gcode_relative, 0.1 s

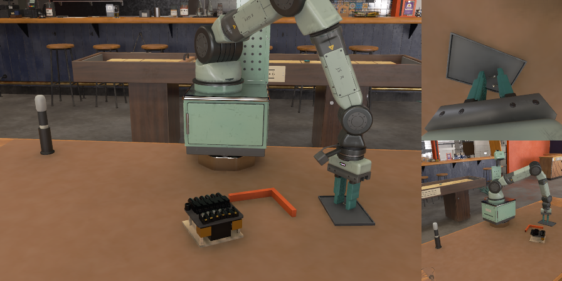R 303 323 18, 0 0 -100, -79 -62 0, 27. Camera 1282 79 502, -94 -10 -32, -10 99 0

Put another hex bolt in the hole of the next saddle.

G91 G1 X-0.1 Y-0.1 Z3.0 A0.0 B0.0 C-5.7 S24.2
